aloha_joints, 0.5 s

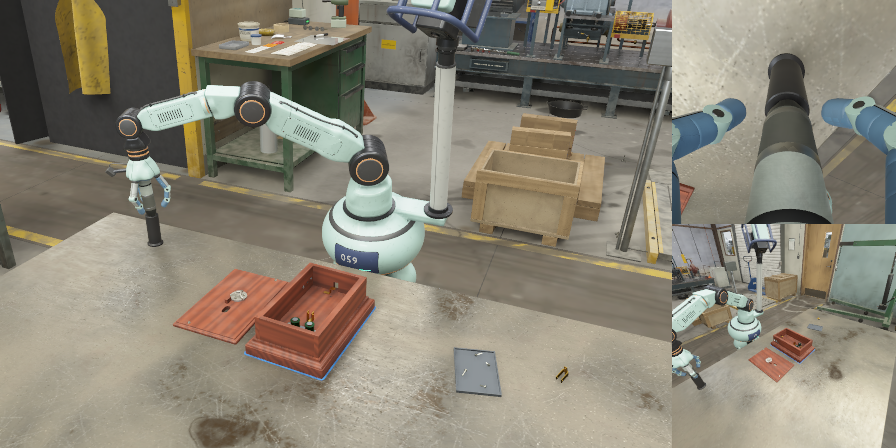R joints 64 51 51 10 78 114, 268 -576 135, -4 7 -100, -100 0 4, 61, tips 0 -39 147, 33 19 147, -34 19 147. Torso joints 180. Base. Camera 1561 565 907, -82 -34 -45, -39 92 2
[1.122, 0.883, 0.888, 0.172, 1.365, 1.981, 0.43, 0.000, -0.039, 0.147, 0.033, 0.019, 0.147, -0.034, 0.019, 0.147, 0.180, 0.000, 0.000, 0.000]

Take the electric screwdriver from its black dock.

[1.121, 0.886, 0.890, 0.172, 1.360, 1.982, 0.22, 0.000, -0.023, 0.142, 0.015, 0.009, 0.140, -0.015, 0.009, 0.140, 0.180, 0.000, 0.000, 0.000]
